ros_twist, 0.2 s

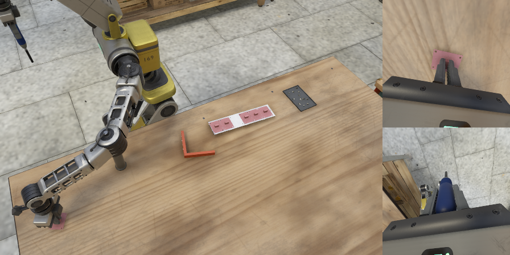R 412 -221 1066, 0 0 -100, 0 -100 0, 32. L 486 535 779, 0 0 -100, -44 -90 0, 7. Base. Camera 219 1105 1876, -26 -54 -80, -90 43 0

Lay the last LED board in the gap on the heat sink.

right_twist: {linear: {x: 0.000, y: 0.000, z: 0.000}, angular: {x: 0.00, y: 0.00, z: 0.00}}
right_gripper: {position: 0.000}
left_twist: {linear: {x: -0.005, y: -0.012, z: 0.075}, angular: {x: 0.00, y: 0.00, z: 0.00}}
left_gripper: {position: 0.000}
cmd_vel: {linear: {x: 0.000, y: 0.000}, angular: {z: 0.00}}
